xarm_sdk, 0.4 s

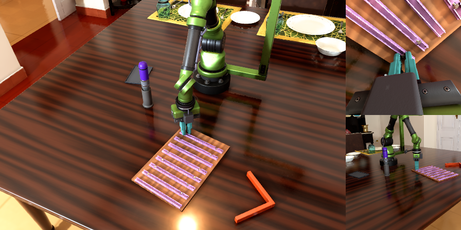R 350 16 26, 0 0 -100, 63 -77 0, 11. Camera 1064 321 819, -66 -33 -68, -41 91 -4
arm.set_servo_cartesian([349.6, 15.5, 25.9, -179.9, 0.2, 39.4])
arm.set_gripper_position(100)

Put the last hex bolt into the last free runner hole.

arm.set_servo_cartesian([349.1, 16.4, 23.9, -180.0, 0.1, 39.4])
arm.set_gripper_position(43)
